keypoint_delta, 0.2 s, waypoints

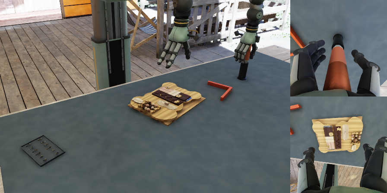R 140 416 1038, -2 100 -4, -66 -4 -75, 126, tips 0 -76 145, 23 100 131, 0 74 147, -23 101 131. L 545 520 1328, 0 100 0, 85 0 52, 71, tips 0 45 145, 23 -44 147, 0 -44 147, -23 -44 147. Base. Camera 644, 0 50 87, 100 0 0

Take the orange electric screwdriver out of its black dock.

R501500500499500500499500500t500500500i500503497m500500500r500502498 L500502500493500497507500506t500496500i500505500m500505500r500505500 B500500500
